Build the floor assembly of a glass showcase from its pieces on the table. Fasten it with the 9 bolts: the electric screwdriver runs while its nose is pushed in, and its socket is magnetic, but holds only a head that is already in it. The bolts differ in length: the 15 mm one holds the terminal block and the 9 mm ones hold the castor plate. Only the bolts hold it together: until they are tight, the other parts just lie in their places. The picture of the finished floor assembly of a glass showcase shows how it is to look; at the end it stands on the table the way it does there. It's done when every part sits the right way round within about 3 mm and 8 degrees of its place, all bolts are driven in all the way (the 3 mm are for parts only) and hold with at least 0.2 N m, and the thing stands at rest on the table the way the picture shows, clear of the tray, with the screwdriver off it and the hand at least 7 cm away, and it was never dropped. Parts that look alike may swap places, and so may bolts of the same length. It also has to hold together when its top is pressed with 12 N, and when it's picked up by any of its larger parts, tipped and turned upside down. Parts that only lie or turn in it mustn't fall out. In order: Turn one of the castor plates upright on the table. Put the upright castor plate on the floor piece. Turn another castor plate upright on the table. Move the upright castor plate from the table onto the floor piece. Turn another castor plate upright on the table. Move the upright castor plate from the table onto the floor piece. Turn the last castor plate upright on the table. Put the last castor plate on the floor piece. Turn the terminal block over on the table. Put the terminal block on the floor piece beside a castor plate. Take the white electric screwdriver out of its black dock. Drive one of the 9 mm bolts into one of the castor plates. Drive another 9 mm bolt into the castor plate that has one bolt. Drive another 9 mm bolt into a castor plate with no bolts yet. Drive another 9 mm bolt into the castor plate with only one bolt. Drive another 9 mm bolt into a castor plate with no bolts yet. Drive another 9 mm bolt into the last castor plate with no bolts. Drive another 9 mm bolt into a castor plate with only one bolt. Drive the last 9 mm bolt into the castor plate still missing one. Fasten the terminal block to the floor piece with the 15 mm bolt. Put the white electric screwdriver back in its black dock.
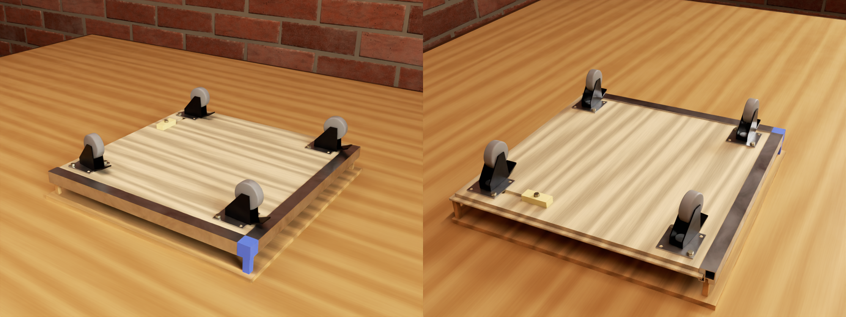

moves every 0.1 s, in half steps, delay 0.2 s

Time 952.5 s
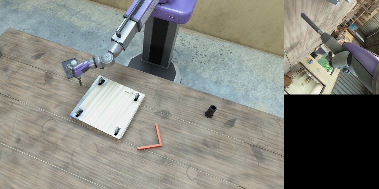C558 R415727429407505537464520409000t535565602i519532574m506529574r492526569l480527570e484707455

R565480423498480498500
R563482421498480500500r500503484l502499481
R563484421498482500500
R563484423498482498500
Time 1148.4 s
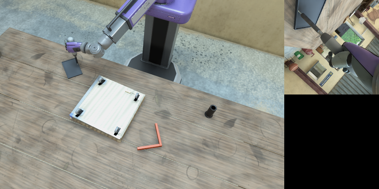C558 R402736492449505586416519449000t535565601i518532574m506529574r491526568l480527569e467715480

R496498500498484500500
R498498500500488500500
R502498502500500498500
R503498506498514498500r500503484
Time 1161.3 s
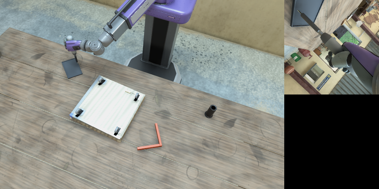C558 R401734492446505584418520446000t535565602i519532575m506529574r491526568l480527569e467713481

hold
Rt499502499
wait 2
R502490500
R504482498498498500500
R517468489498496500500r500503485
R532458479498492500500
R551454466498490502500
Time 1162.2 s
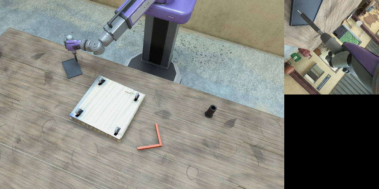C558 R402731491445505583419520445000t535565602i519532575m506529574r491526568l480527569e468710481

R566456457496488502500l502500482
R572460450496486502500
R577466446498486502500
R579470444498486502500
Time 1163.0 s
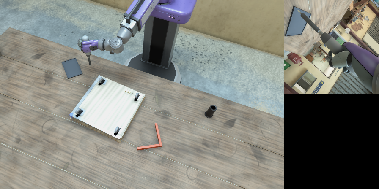C558 R430716470430506571430516430000t535565602i519532575m506529574r492526568l480527569e497698474

R577492444498486500500
R575496446498486500500
R575498442500484498500
R575498440500484498500l502500483
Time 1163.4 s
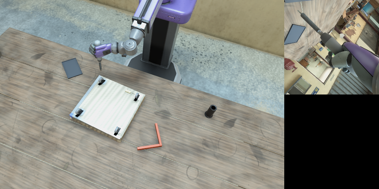C558 R446714457422506562439515422000t535565602i519532575m506529574r492526568l481527569e511696470

R573498440500486498500
R575500440500486498500
R577506438500486498500r499502485
R575512442502486498500t499502498
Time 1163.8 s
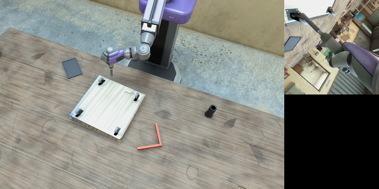C558 R462714444415505553448516416000t535565602i519532575m506529574r492526568l481527569e525696463

R569518446502488498500
R554526456502490498500
R537532469502494498500
R517528485t499502500
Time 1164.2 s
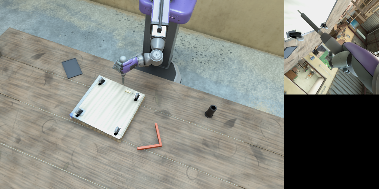C558 R478717431411505545457518412000t535566601i519532575m506529574r491526568l481527569e537700456

R506520497
R500508502
Rl502500483
R498498502t498502499
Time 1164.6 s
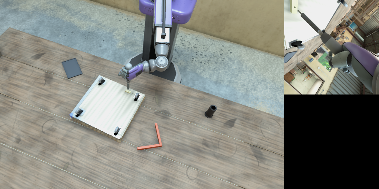C558 R482723428410504543458519411000t536565602i519532575m506529574r491526568l481527569e539704454

hold
hold
hold
Rr500503485
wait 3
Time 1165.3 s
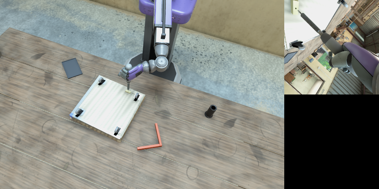C558 R482723428410504543458519411000t535565602i519532575m506529574r492526568l480527569e539704454

hold
hold
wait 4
Rt499502498
hold
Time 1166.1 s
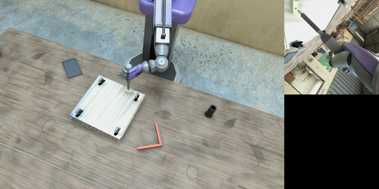C558 R482723428410504543458519411000t535566601i519532575m506529574r492526568l480527569e539704454

Rt499501498
Rt499501499
hold
hold
Rt499501500r499502485
hold
Rt499501500
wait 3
Rt499502500
hold
hold
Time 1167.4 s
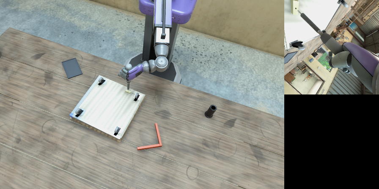C558 R482723428410504543458519411000t536565602i519532574m506529574r491526568l480527569e539704454

hold
hold
hold
hold
Rr500503485
hold
hold
Rt499502498
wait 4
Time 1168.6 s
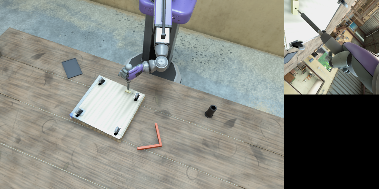C558 R482723428410504543458519411000t536565601i519532574m506529574r492526568l480527569e539704454

hold
hold
hold
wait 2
Rt498502500
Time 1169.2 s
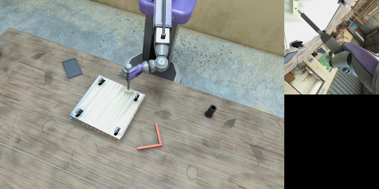C558 R482723428410504543458519411000t535566601i519532574m506529574r492526568l480527569e539704454

hold
hold
Rt499502499
hold
hold
Rr499502485
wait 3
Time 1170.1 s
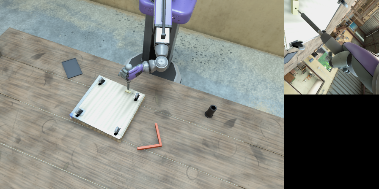C558 R482723428410504543458519411000t535565602i519532574m506529574r491526568l480527569e539704454

hold
Rt499502498
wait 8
Rt498501500r500503485
R498502502
R498506500
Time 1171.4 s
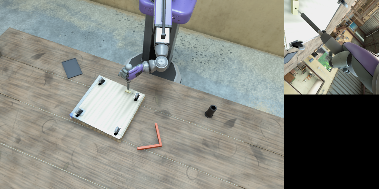C558 R482723428410504543458519411000t535566601i519532574m506529574r492526568l480527569e539704454

R500506502
hold
R500500502
R498500500
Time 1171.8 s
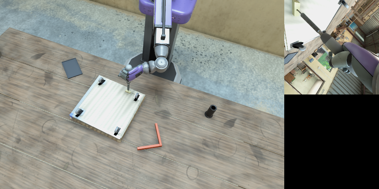C558 R482725428410504543458519411000t535565602i519532574m506529574r492526568l480527569e539705454

Rt499502499
R500498504
hold
hold
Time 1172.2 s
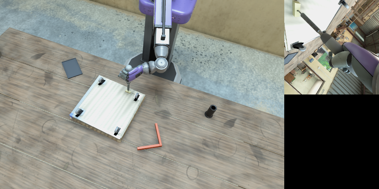C558 R482725428410504543458519411000t535565602i519532574m506529574r492526568l480527569e539706454

R498496502
hold
R498498502
R500498502
hold
R498498504
Rt499502500
R500498502l501499482
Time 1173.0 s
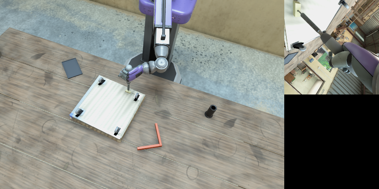C558 R482725428410504543458519411000t535565602i519532574m506529574r492526568l480527569e539706454

hold
Rt499502499r499502485
R498498502t499502498l502500482
R496498502
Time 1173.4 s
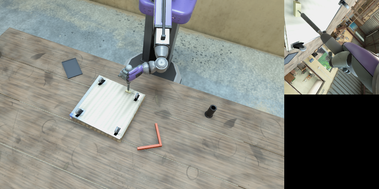C558 R482725428410504543458519411000t535565603i519532575m506529574r492526568l480527569e539706454

hold
R500498502l502500482
Rt499502499
R500500502l503500482
hold
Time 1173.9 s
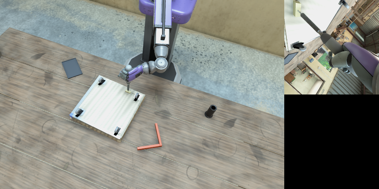C558 R482725428410504543458519411000t535565602i519532574m506529574r491526568l480527569e539706454

hold
hold
Rl502500482
hold
hold
hold
hold
Rr500503485
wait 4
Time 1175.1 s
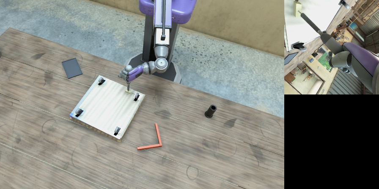C558 R482726428410504543458519411000t535565602i519532574m506529574r492526568l481527569e539706454

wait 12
Rr499502485
R500500504
R500502504
R500502504l502500483
R500502502t498502499
R500502502
R500502502
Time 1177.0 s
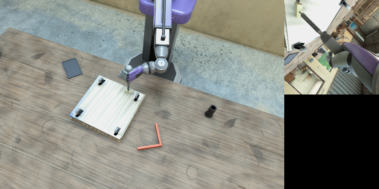C558 R482726428410504543458519411000t535565602i519532574m506529574r491526568l480527569e539707454

R500502502
Rt499502499
Rr500503485
R498498504
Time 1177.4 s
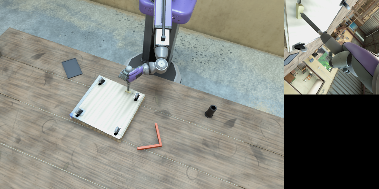C558 R482727428410504543458519411000t535565602i519532574m506529574r491526568l480527569e539708454

R496498502
hold
hold
hold
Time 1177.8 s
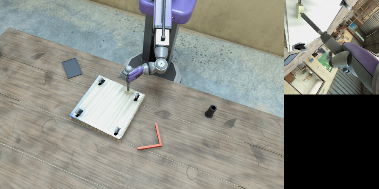C558 R481727428410504543458519411000t535565602i519532574m506529574r492526568l480527569e538708454

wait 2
R498496500
hold
R500496502
R502496502
R500498504
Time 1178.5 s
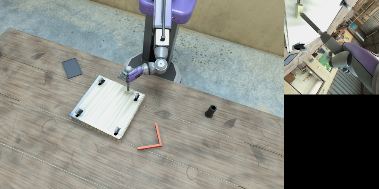C558 R481727428410504543458519411000t535565602i519532574m506529574r492526568l480527569e538708454

R498498504
R498498502
R500498500
hold
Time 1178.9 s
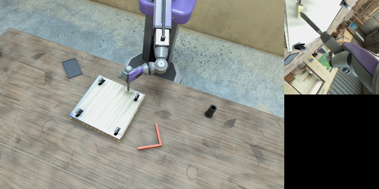C558 R481727428410504543458519411000t535565602i519532574m506529574r492526568l480527569e538708454

R500496504
hold
R498498502
hold
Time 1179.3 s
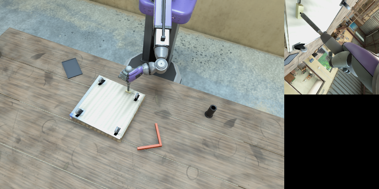C558 R482727428410504543458519411000t535565602i519532574m506529574r492526568l480527569e539707454

R500500502l502500482
Rr499502485
hold
R500500502
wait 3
Rr500502485
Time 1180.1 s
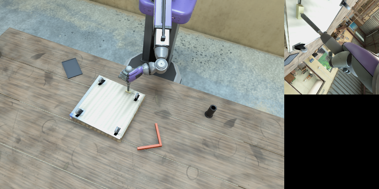C558 R482727428410505543458519411000t535565601i519532575m506529574r492526568l480527569e539708454

hold
hold
hold
hold
Rt499503499
Rr500503485
hold
hold
hold
hold
Rt499502498
Rr500503485
hold
hold
hold
hold
Rt499502500
hold
hold
hold
hold
hold
Rt498502498
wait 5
Rl503500482
R498504504
R496510504
R496510504r500502484
R496506504
hold
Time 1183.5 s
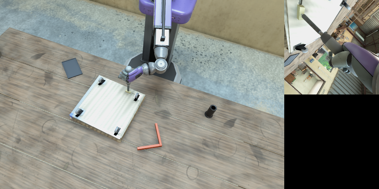C558 R481729428410505543458519411000t535566601i519532575m506529574r492526568l480527569e538708454

hold
Rl502500483
R498502500t499501500
hold
